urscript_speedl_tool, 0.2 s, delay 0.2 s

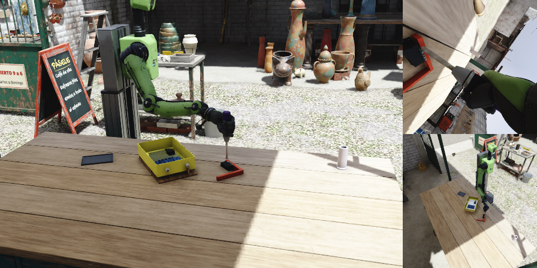R 102 647 1656, 15 14 -98, 98 14 17, 0, tips 36 65 102, 19 35 73, 5 34 72, -9 30 67. Base. Camera 1590, -1 37 93, 100 3 0

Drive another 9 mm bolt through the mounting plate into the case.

speedl(in_tool([0.024, 0.006, 0.003, -0.02, -0.02, -0.01]), a=5)
rq_move(255)
set_thumb([0.000, 0.000, 0.000])
set_index([0.000, 0.000, 0.000])
set_middle([0.000, 0.000, 0.000])
set_ring([0.000, 0.000, 0.000])
set_base([0.000, 0.000, 0.00])
